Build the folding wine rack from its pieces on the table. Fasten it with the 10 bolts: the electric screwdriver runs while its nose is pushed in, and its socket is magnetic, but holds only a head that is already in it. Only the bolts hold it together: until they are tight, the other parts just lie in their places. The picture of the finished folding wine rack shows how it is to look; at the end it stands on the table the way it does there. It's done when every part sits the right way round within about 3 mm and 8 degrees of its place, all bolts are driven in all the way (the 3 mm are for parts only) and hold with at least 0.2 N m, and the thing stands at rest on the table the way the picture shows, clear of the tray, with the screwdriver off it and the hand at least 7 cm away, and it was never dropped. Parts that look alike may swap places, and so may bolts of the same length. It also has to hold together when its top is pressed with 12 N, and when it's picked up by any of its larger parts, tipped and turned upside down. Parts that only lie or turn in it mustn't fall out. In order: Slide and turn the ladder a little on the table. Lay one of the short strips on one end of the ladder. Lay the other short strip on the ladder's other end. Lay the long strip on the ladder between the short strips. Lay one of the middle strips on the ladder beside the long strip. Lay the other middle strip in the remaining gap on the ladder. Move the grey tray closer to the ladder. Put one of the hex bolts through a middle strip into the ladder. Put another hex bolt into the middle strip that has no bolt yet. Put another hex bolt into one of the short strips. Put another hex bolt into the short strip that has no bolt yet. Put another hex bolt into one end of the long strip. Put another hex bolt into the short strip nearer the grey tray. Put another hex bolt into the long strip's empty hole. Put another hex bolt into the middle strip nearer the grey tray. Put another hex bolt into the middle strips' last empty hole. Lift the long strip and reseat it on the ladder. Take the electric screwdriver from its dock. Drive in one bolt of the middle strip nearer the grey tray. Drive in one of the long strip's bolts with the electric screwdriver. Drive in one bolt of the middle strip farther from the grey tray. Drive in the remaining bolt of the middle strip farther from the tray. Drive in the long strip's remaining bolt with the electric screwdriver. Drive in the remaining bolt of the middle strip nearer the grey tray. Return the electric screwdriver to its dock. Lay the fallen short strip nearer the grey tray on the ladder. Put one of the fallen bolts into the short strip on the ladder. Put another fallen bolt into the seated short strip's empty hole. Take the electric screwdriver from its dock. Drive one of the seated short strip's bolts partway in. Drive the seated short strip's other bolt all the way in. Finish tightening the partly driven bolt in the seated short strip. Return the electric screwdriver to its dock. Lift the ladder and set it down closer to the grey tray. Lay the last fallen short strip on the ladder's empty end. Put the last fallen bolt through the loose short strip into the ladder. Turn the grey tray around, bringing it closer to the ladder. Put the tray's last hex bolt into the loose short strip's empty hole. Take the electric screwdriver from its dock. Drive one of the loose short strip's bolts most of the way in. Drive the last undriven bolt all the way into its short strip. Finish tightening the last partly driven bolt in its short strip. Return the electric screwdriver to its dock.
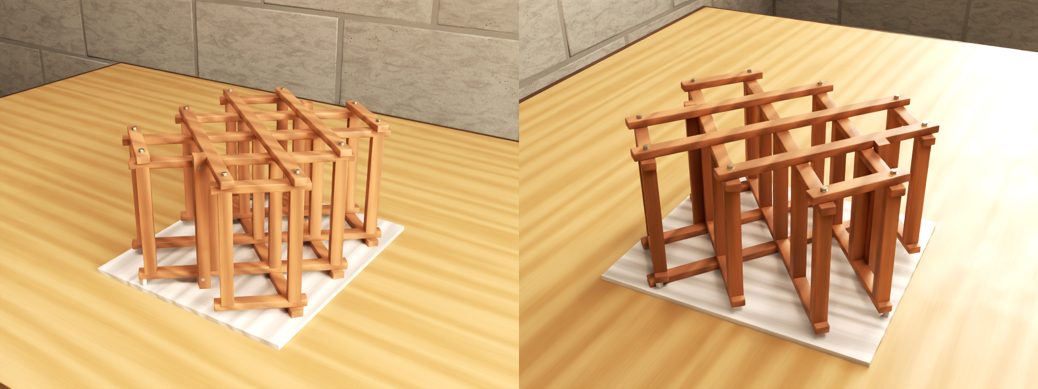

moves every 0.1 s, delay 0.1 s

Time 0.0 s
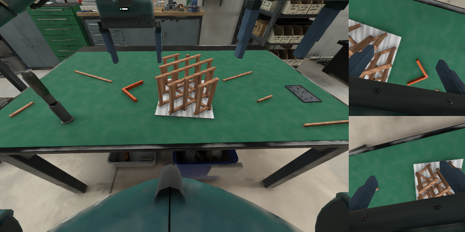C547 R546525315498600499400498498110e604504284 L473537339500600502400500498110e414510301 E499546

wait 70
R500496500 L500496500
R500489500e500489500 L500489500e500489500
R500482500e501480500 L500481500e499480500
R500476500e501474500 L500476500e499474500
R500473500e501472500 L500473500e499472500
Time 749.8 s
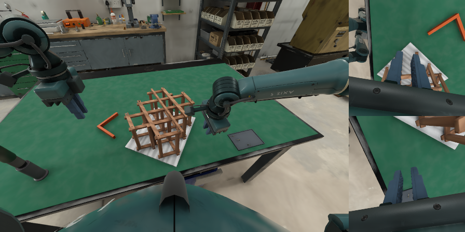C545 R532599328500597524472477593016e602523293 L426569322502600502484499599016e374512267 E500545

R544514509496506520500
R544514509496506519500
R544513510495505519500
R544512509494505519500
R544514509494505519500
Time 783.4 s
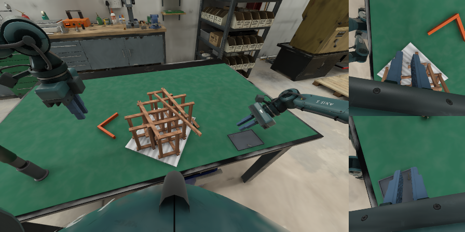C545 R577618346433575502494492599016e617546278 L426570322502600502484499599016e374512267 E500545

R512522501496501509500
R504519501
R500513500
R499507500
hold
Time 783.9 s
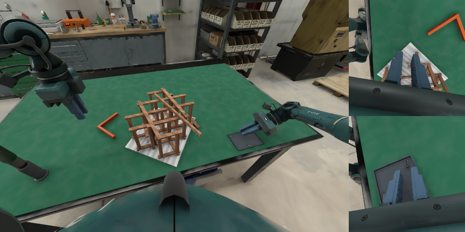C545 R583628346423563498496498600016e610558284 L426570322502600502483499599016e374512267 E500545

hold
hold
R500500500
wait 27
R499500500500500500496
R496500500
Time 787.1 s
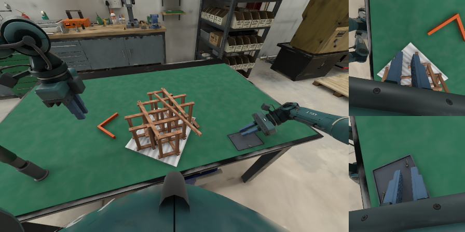C545 R582628346423564498496498600016e610558284 L426570322502600502484499599016e374512267 E500545

R492501500
R486503499499500499500
R483504499
R485506499
R490507499
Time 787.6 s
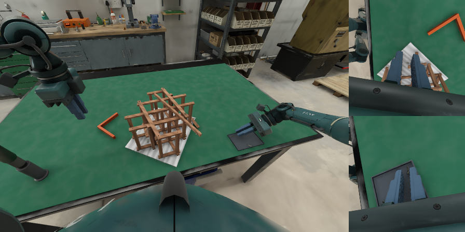C545 R578629346423564498496499600012e610558284 L426570322502600502484499599016e374512267 E500545

R494506499
R497503500
hold
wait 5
R500501500
R500502500
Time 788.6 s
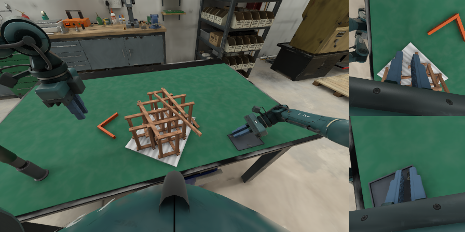C545 R574632346423564498496499600012e610559284 L426570322502600502484499599016e374512267 E500545

R500503500
R500504500
R500504500
R500503500
R500500500
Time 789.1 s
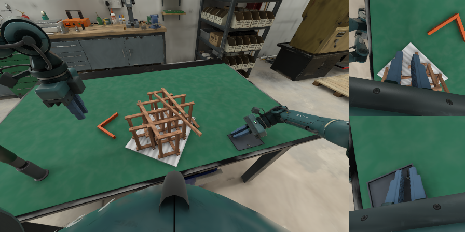C545 R574633346423564498496499600012e609560284 L426570322502600502484499599016e374512267 E500545

hold
hold
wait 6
R500500499
R500500497
R500500497
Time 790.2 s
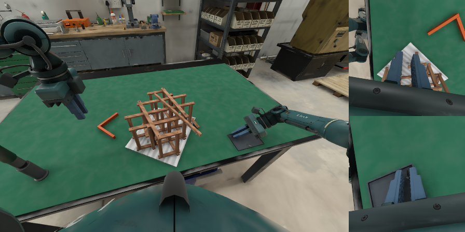C545 R574633346423564498496499600012e609559284 L426570322502600502484499599016e374512267 E500545

R501500497
R500500497
R500500497
hold
hold
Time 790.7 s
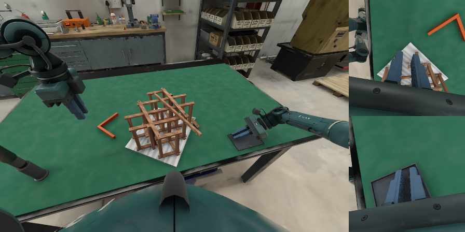C545 R574633344423564498496499600012e611559283 L426570322502600502484499599016e374512267 E500545

hold
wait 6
R500499500500501500500
R500497500500502500500
R502494501500504500500
R504492501501505500500
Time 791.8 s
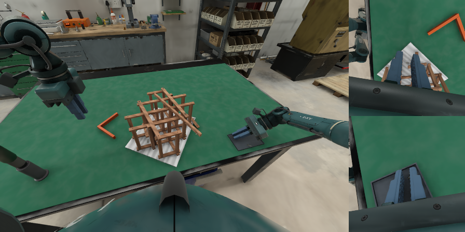C545 R574633344423564499497499600012e611558282 L426570322502600502484499599016e374512267 E500545

R509492501501507500500
R514494500500508501504
R516495499500508501500
R515497499500506500500
R510498500500504500500
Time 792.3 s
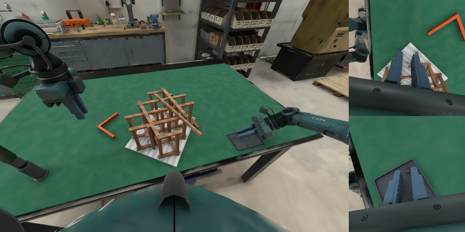C545 R579629344424564509510498599016e617556276 L426570322502600502484499599016e374512267 E500545

R505500500
R502500500500501500500
hold
hold
hold
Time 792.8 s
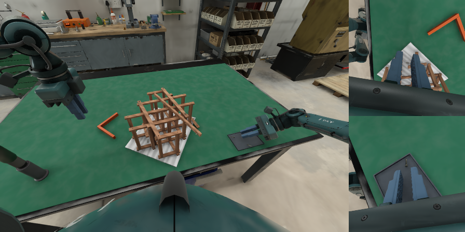C545 R582629344424564512514498599016e618555274 L426570322502600502484499599016e374512267 E500545

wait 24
R500500500500500500503
R497501500500501500500
R494501500500502501495
R488503501500505501500
R484505502500507500500
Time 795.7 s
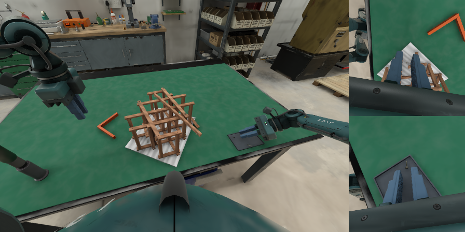C545 R580629344424563513516498599014e618555274 L426570322502600502484499599016e374512267 E500545

R485507501500505500500
R488508501500502500500
R492507501
R497505500
hold
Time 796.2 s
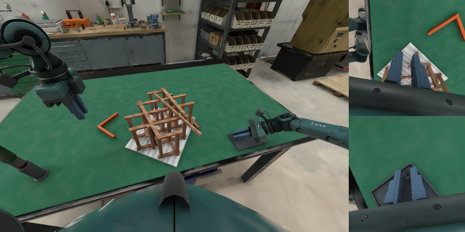C545 R574632345425563518522499598014e618556273 L426570322502600502484499599016e374512267 E500545

R500501500
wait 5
R500501500
R500502500
R500502500
R500502500
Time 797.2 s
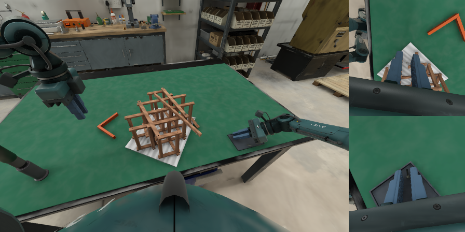C545 R574633345425564518522498598014e618557274 L426570322502600502484499599016e374512267 E500545

R500503500
R500503500
R500503500
R500500500
hold
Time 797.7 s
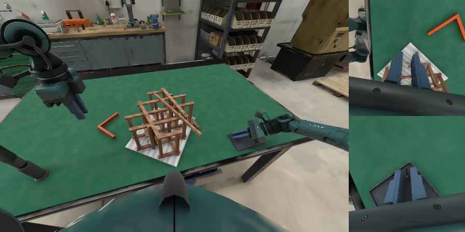C545 R574634345425563518522498598014e618558274 L426570322502600502484499599016e374512267 E500545

hold
hold
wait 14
R500500499500500500486
hold
hold
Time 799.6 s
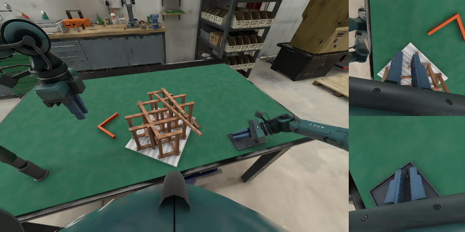C545 R574634344425564518522498598008e618557274 L426570322502600502484499599016e374512267 E500545

hold
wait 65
R500497500
R500493500
R497485500
R492478499498501500500
